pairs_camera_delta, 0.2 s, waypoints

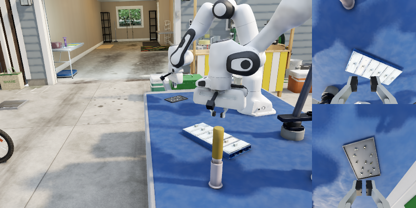R 134 -131 1772, 3 94 33, -31 -30 90, 7. L 246 39 978, 3 95 32, -85 -14 51, 23. Camera 1322, -3 -95 -33

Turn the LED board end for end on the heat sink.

R: position x=+0 y=+0 z=+0 grip=+1 | L: position x=+29 y=+1 z=+46 rotation rx=+0.6 ry=+12.3 rz=+4.4 grip=-4
